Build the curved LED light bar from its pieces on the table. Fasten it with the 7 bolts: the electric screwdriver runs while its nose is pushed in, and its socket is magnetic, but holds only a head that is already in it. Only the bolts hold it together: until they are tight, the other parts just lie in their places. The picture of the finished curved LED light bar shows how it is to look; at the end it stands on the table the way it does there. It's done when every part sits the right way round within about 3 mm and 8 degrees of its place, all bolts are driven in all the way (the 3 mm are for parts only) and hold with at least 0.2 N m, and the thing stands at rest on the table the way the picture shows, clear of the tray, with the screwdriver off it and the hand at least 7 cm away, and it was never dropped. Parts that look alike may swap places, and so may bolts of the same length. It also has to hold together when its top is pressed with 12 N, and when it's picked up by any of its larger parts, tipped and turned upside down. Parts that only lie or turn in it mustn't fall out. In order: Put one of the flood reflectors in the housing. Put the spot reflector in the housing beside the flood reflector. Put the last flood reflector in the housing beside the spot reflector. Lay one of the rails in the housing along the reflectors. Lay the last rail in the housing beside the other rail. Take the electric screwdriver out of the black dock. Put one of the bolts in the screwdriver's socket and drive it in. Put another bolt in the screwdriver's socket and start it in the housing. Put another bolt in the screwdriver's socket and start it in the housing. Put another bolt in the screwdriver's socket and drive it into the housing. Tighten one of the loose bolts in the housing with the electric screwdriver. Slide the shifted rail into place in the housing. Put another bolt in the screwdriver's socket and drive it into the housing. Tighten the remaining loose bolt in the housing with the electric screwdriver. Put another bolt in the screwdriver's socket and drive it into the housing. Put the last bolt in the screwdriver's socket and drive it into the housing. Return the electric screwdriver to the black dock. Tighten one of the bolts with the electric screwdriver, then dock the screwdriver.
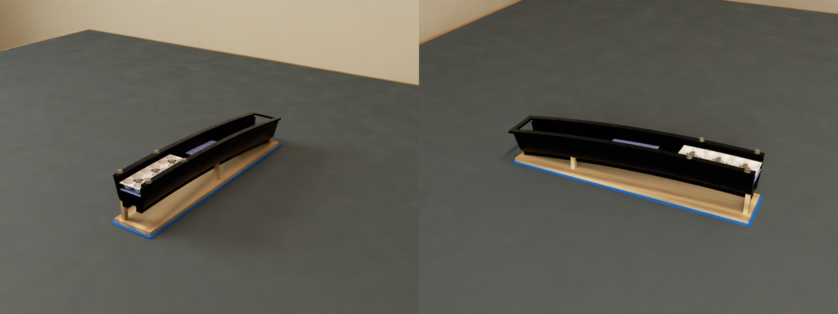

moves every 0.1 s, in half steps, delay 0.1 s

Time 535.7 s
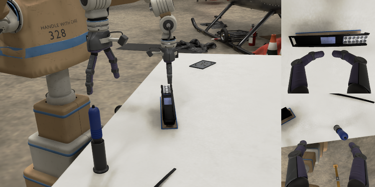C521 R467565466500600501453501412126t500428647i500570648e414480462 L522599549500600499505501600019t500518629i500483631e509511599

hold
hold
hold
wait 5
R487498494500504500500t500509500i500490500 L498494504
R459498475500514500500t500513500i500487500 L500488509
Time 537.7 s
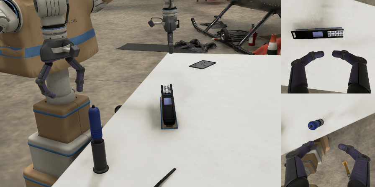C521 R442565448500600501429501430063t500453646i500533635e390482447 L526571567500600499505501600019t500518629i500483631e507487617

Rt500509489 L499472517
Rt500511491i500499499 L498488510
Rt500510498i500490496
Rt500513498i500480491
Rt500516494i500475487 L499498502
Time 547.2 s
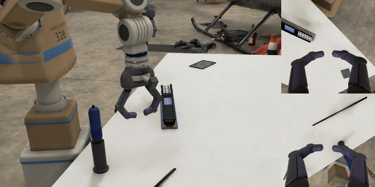C521 R492586439500600501408500461025t500478629i500520628e444496426 L504565612500600499455501589019t500518629i500483631e462484645

R500562423498582499500e498558479
R498562422499584497500t500502500
R497562424498584499500i500498500
R496558430498582499500t500501500i500499500e506552496
R497562448499564497500t500502499i500498499
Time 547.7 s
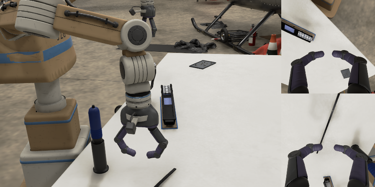C521 R492603419499600501406499535027t500478630i500522631e444510421 L504565612500600499455501589019t500518629i500483631e462483645

R496574465499540497500t500504499i500495498
R498566481496518498500t500506498i500492496e516546509
R496550494t500505498i500493497
R497526501499500497500t500497501i500503502
Rt500495502
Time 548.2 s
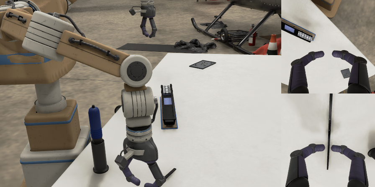C521 R492619412500600500419500558014t500484628i500514627e446522422 L504565612500600499455501589019t500518629i500483631e462484645

hold
hold
hold
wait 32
R499508506
R502524514
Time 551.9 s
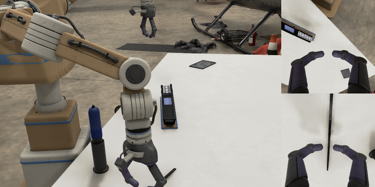C521 R492620412501600500419500558025t500479630i500520630e445523421 L504565612500600499455501589019t500518629i500483631e462484645

R504536520
R504536520
R502532514
R499524506
R498512504
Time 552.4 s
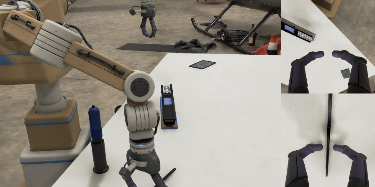C521 R494629416500600500419500558025t500479630i500520630e449527424 L504565612500600499455501589019t500518629i500483631e462484645

R497502501
hold
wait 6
R497498503
R497502503
hold
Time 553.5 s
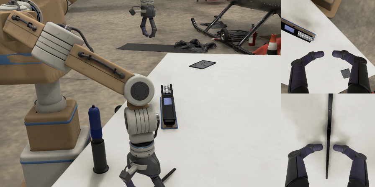C521 R494631416501600500419500558025t500479630i500520630e449529425 L504565612500600499455501589019t500518629i500483631e462484645

hold
R497500503
hold
R497498503t500500501i500501501
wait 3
Re506514507
Ri500501501
hold
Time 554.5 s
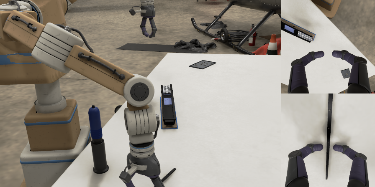C521 R494631416501600500419501558025t500479630i500520630e449530425 L504565612500600499455501589019t500518629i500483631e462484645

hold
hold
R497494501
R497488501499500502500
R497488501
